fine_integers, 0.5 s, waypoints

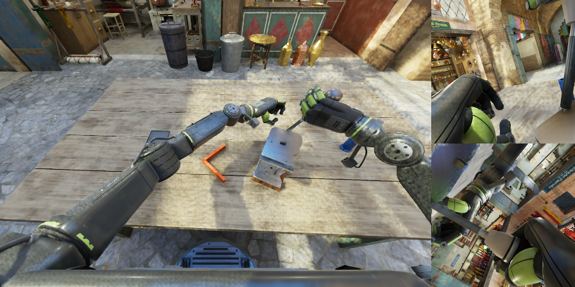R 494 -281 294, 100 1 1, -1 100 1, 0, tips 15 42 123, 21 49 124, 6 44 122, -12 47 122, -28 48 109. L 584 -264 148, 6 -74 -67, -51 55 -66, 7, tips 18 -31 106, 18 -63 108, 6 -43 74, -9 -40 66, -21 -39 60. Base. Head 0 50. Camera 98 -3 561, 64 0 -77, 0 -100 0
49409,-28094,29424,49,15602,154,0,1513,4193,12305,2070,4882,12361,559,4374,12175,-1242,4666,12181,-2793,4799,10875,58356,-26440,14815,7503,-26195,11964,704,1772,-3118,10634,1773,-6321,10753,586,-4324,7376,-947,-4011,6619,-2144,-3903,5979,0,0,0,8,8719

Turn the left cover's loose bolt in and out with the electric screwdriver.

48838,-25381,29549,-5921,14421,3085,0,1816,6679,11160,1896,2669,11060,528,4095,12007,-1242,4660,12181,-2691,4796,10874,58452,-26410,14764,7506,-26192,11969,738,1798,-3065,10623,1782,-6332,10753,572,-4340,7403,-946,-4014,6628,-2101,-3952,5928,0,1,0,12,8719
